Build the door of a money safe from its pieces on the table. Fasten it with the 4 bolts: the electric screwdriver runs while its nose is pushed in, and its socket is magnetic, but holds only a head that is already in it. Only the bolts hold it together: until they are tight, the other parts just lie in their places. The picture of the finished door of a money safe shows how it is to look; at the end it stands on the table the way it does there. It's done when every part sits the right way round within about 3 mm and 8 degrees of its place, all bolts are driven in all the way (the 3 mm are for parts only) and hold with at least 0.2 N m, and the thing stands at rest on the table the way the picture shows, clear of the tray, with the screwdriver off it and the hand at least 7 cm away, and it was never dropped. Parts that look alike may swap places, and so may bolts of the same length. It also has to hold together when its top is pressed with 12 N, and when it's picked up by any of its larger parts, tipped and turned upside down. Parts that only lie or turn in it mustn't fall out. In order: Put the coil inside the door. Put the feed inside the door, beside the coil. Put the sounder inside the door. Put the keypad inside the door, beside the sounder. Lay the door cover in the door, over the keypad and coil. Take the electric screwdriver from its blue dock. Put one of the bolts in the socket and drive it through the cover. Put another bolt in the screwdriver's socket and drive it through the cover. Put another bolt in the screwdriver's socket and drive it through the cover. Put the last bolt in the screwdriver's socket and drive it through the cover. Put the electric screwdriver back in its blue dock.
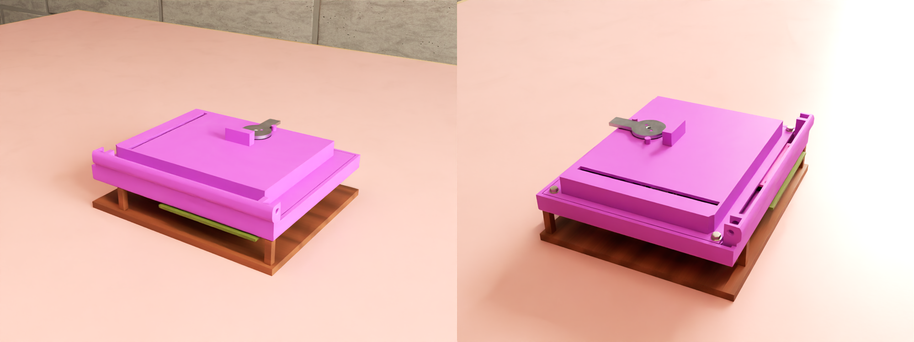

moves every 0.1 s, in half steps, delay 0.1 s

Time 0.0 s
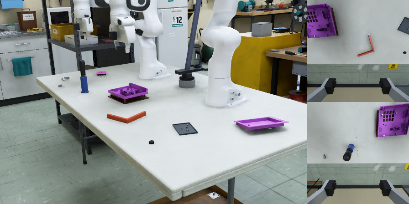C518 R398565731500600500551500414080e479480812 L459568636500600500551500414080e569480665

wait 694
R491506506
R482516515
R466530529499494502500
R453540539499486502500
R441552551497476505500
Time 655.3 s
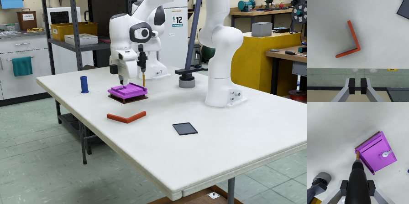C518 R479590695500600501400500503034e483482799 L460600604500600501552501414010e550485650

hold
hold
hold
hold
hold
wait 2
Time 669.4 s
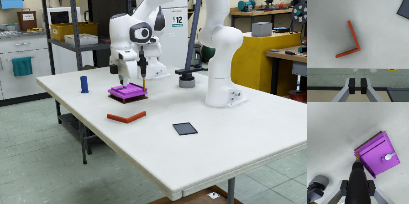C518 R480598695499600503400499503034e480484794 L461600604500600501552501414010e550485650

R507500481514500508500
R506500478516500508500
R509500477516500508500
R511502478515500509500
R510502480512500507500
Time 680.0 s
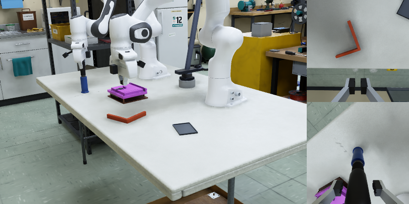C518 R389606739501600500503500600054e460485801 L460600604500600501552501414010e550485650

R500492500
R500480500
R500462500
R498448499
R498440499
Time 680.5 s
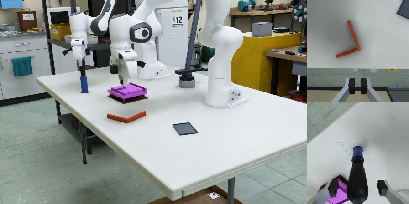C518 R389601739501600500503500600070e462484802 L460600604500600501552501414010e550485650

R498438499
R500448500
R500464500
R500482500
R500492500
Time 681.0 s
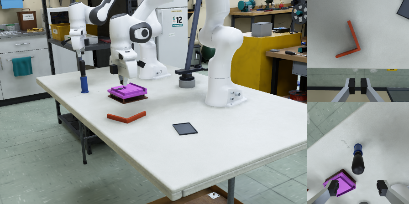C518 R388588739501600500503500600070e469482806 L460600604500600501552501414010e550485650

hold
hold
R500500500
hold
hold
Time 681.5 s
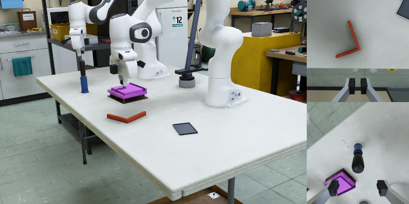C518 R389588739502600500503500600070e469482807 L460600604500600501552501414010e550485650

hold
hold
hold
hold
hold
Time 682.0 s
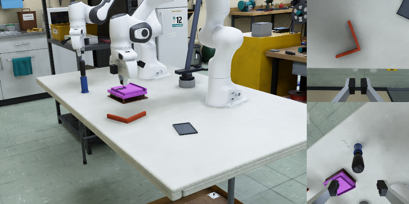C518 R389588739502600500503500600070e469482807 L460600604500600501552501414010e550485650

done
